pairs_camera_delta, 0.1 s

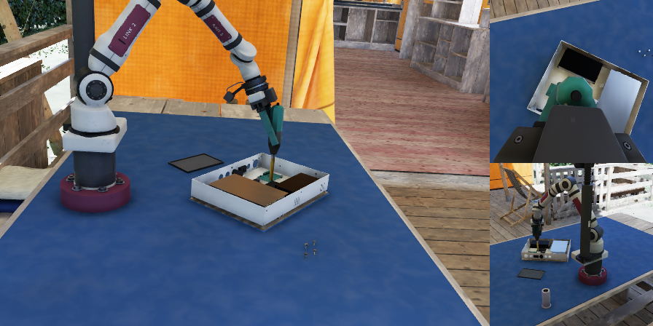R 85 -67 1353, 37 91 19, -30 31 -90, 34. Camera 557, 8 -93 -35

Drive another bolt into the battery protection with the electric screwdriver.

position x=+2 y=+0 z=-1 rotation rx=-0.1 ry=+0.1 rz=+0.0 grip=-34
